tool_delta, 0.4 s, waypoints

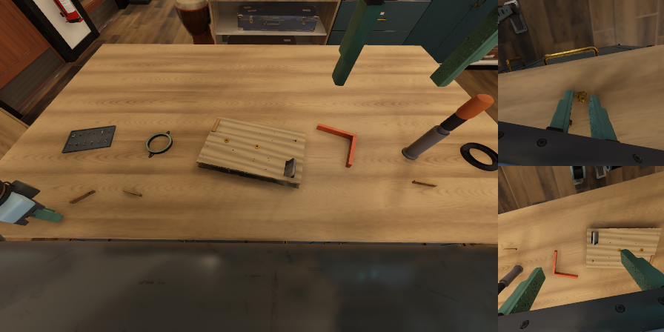R 167 117 196, 0 100 0, -100 0 1, 110. L -516 456 124, 0 100 0, -91 0 40, 24. Base. Camera 473, 0 86 51, 100 0 0

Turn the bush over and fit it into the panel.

L501499500500500500476
